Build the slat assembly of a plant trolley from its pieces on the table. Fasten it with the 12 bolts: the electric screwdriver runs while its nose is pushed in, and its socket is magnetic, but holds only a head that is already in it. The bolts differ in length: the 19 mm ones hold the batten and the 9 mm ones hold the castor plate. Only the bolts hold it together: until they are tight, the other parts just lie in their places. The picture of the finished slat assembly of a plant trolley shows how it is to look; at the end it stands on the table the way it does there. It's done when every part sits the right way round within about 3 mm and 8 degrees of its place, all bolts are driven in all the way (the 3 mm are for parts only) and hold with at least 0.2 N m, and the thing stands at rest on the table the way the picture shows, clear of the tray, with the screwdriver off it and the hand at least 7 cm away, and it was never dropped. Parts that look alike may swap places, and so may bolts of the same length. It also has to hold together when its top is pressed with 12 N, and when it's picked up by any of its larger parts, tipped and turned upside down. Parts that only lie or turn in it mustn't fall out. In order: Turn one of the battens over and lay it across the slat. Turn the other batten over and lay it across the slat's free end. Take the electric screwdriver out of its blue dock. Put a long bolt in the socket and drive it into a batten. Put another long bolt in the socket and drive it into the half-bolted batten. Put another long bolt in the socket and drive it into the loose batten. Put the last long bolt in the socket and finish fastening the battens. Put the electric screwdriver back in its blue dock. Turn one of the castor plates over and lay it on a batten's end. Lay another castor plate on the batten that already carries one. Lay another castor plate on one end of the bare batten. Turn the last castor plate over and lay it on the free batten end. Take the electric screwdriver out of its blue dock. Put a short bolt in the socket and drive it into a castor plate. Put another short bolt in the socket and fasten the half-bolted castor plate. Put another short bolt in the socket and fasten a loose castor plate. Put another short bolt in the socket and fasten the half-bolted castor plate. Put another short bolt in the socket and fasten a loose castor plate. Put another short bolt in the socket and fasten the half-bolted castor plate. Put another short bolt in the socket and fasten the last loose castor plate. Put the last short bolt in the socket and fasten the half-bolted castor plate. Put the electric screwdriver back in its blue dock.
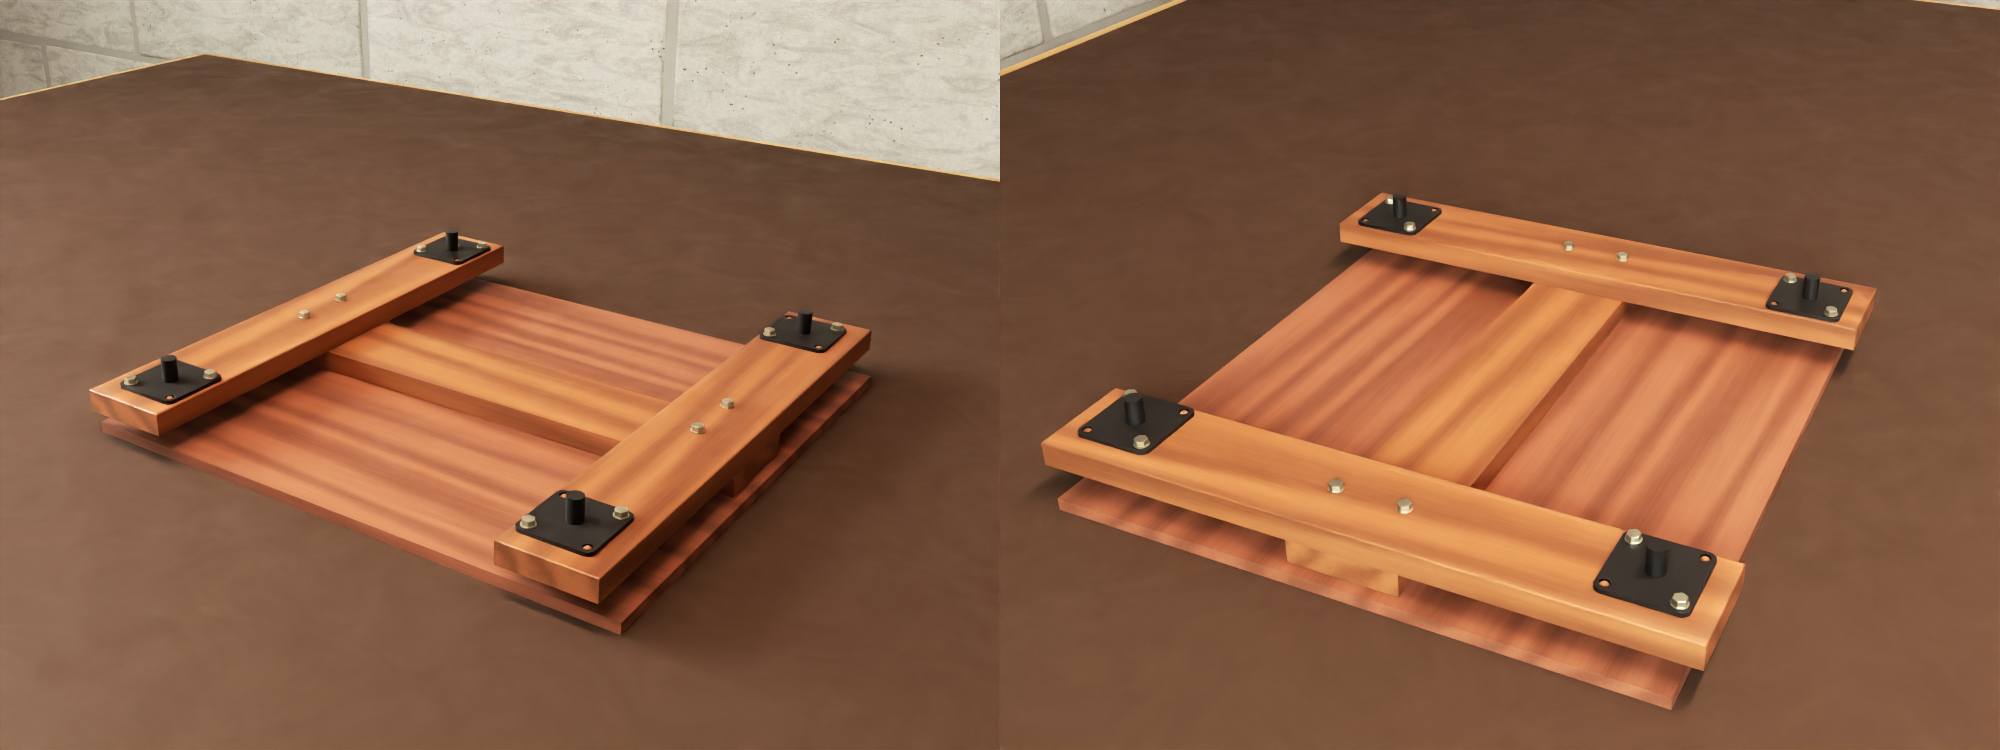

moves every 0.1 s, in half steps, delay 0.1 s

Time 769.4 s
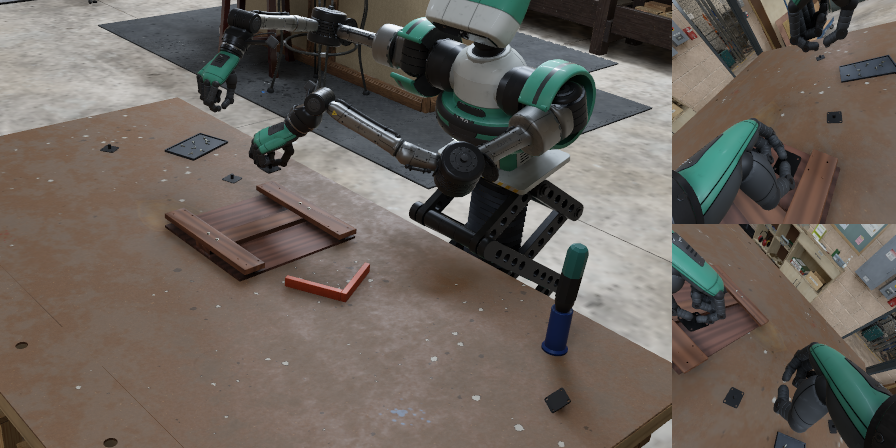C528 R442695759500600500443500418000t518536606i519558608m506543574r490540566l479539559e503665845 L473713722498598521600502502000t518465606i519446608m506456566r490458559l479459554e575692683

L502542497e509496482
L502540497
L502530497
L501518498501500498500
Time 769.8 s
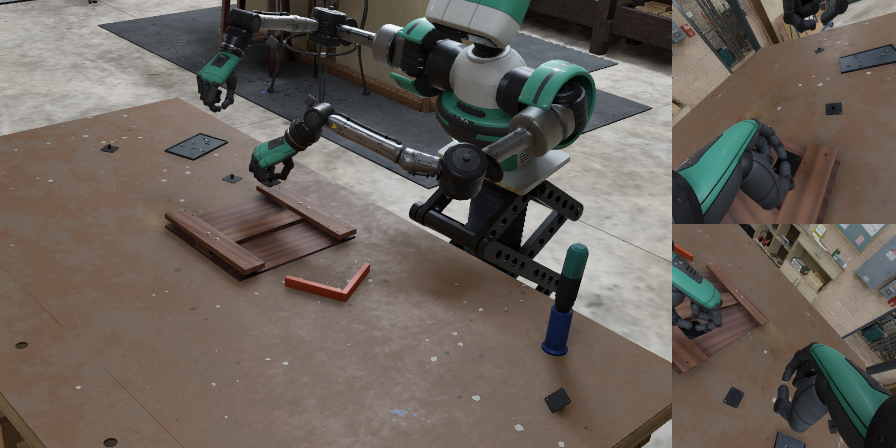C528 R442695759500600500443500418000t518536606i519558608m506543574r490540566l479539559e503665845 L473723721498598521600501502000t518465606i519446608m506456566r490458559l479459554e576692680

hold
L502500501
hold
hold
hold
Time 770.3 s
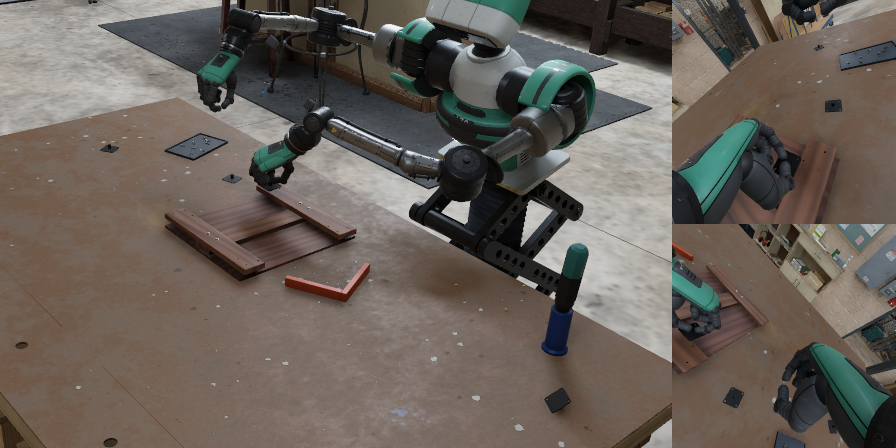C528 R442695759500600500443500418000t518536606i519558608m506543574r490540566l479539559e503665845 L474724721499598522600501502000t518465606i519446608m506456566r490458559l479459554e577693680

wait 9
L501500503t501497499
L501504517498502503500
L502508536497502505500e500500504
L502508550496500507500e494492506
L500508554495500509500e491486507
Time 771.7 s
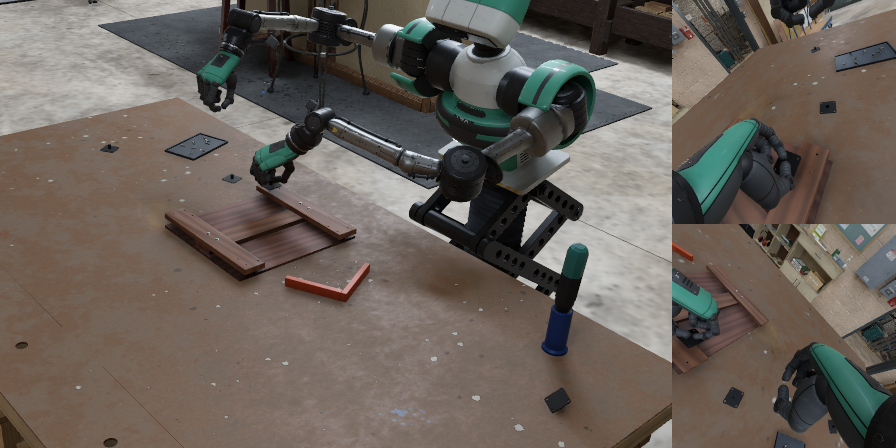C528 R442695759500600500443500418000t518536606i519558608m506543574r490540566l479539559e503665845 L474725726497598520600503501000t518465606i519446608m506456566r490458559l479459554e576693681

L501514538
L498518515e496492500
L499516502500500500500
L499508497e499486495
